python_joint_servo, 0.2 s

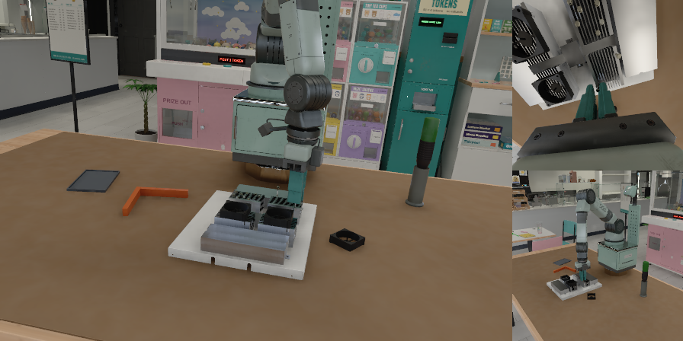R joints -7 45 14 122 -37 17 -29, 377 94 87, 0 -1 -100, -99 15 0, 11. Camera 1210 152 428, -93 -17 -33, -20 98 7
arm.servo_j([-0.118, 0.791, 0.243, 2.125, -0.644, 0.297, -0.510])
arm.gripper.move(0.011)

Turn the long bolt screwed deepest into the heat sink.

arm.servo_j([-0.188, 0.782, 0.158, 2.122, -0.445, 0.271, -0.219])
